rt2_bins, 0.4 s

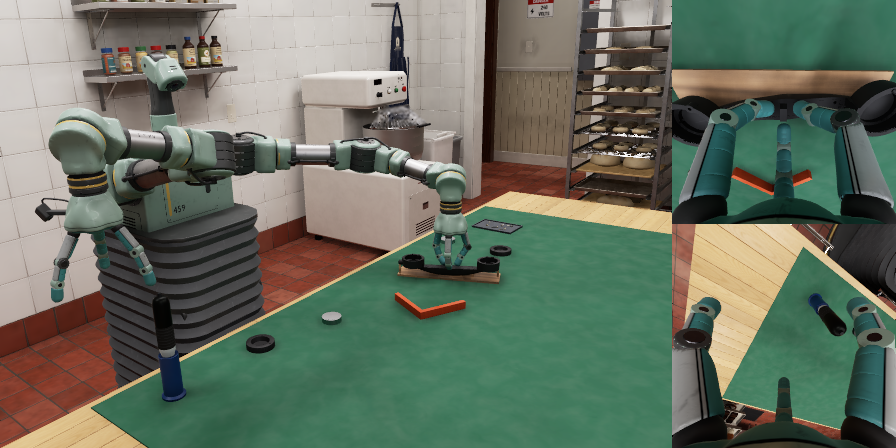R 416 -421 301, 0 0 -100, 0 100 0, 142, tips 0 -82 147, 71 41 147, -71 41 147. L 552 525 47, 0 0 -100, 62 78 0, 26, tips 0 21 147, 19 -11 146, -17 -10 146. Base. Camera 1329 -885 671, -62 73 -30, 77 63 -5

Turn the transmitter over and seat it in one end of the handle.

0 128 128 128 128 128 128 0 128 128 128 128 128 128 128 128 128 128 128 141 128 128 128 205 128 128 128 128 128 128 128 128 128 128 128 128
